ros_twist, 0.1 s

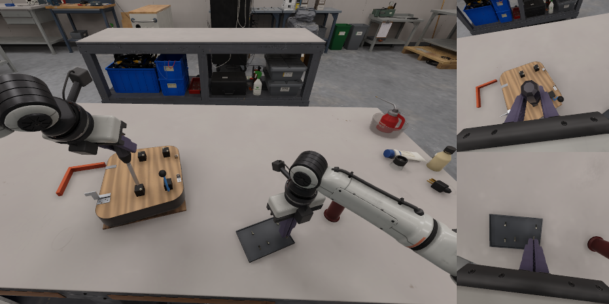R 450 -152 36, 1 0 -100, 34 -94 0, 2. L 553 287 255, 60 0 -80, 0 -100 0, 31. Base. Camera 155 3 592, 75 2 -66, 3 -100 0

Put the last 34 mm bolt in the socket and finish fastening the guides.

right_twist: {linear: {x: 0.005, y: 0.018, z: 0.077}, angular: {x: 0.17, y: -0.09, z: -0.33}}
right_gripper: {position: 0.000}
left_twist: {linear: {x: 0.000, y: 0.000, z: 0.000}, angular: {x: 0.00, y: 0.00, z: 0.00}}
left_gripper: {position: 0.021}
cmd_vel: {linear: {x: 0.000, y: 0.000}, angular: {z: 0.00}}
